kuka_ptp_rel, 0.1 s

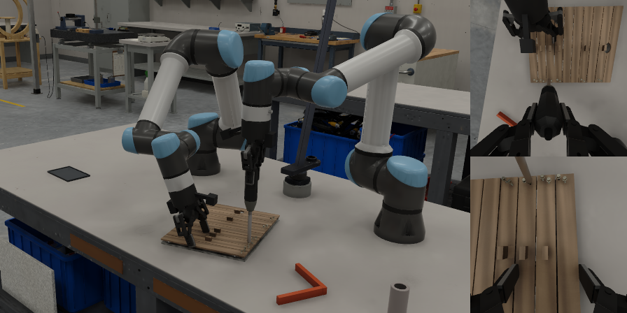R joints 25 35 95 128 69 -84, 545 45 30, -17 30 -94, 94 32 -6, 85. L joints 15 -2 110 108 90 -56, 467 169 227, 2 -1 -100, -95 -32 -1, 35. Camera 1555 1042 698, -72 -62 -29, -66 75 3

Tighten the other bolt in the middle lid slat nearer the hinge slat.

L: PTP_REL {A1 0.05, A2 0.03, A3 0.12, A4 0.09, A5 0.06, A6 0.05}
L: GRIP(24.9)
